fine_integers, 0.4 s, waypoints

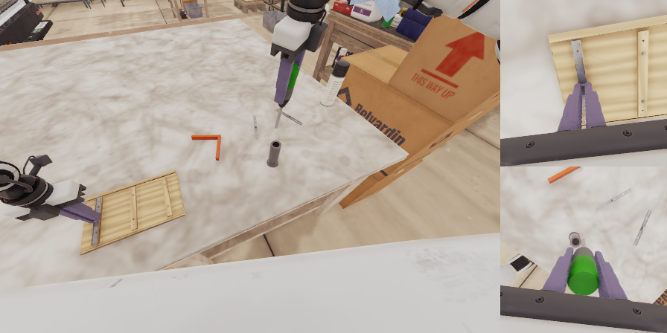R 539 -140 308, 15 1 -99, 75 -65 10, 38. L 359 469 34, 0 0 -100, 28 -96 0, 7. Base. Camera 141 -8 560, 56 -6 -82, -11 -99 0
53871,-14023,30778,27981,12955,2153,3773,35899,46907,3403,31044,4513,7,676,0,0,0

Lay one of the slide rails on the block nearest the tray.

53851,-13981,30911,27972,12952,2157,2791,36012,46584,3200,31115,4533,45,21,-8,1,0
